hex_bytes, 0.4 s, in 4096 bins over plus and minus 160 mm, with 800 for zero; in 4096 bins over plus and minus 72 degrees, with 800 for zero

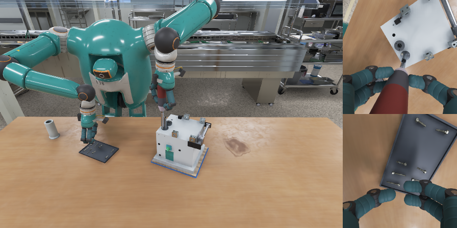R -362 567 670, -11 99 -4, -1 -4 -100, 11, tips 0 -15 129, 12 14 130, -12 14 130. L -30 346 604, -7 99 12, 53 14 -83, 21, tips 0 19 129, 12 -17 130, -12 -21 130. Base. Camera 607, 0 54 84, 100 0 0

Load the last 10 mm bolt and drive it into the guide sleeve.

800800800800800800E92800800800800800800800800800801808823800800800F39800800800800800800800800800800800800
